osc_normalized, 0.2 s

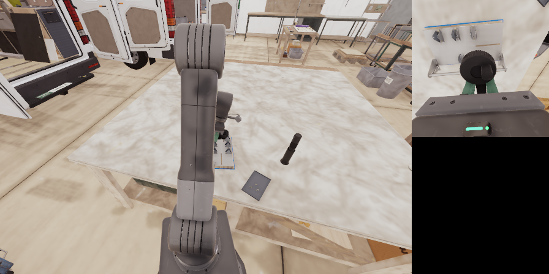R 515 -143 161, 2 13 -99, -99 17 0, 22. Base. Camera -86 -12 736, 73 -10 -68, -13 -99 0

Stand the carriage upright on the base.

[0.000, 0.006, -0.038, 0.000, 0.000, 0.000, 0.99, 0.000, 0.000, 0.000]
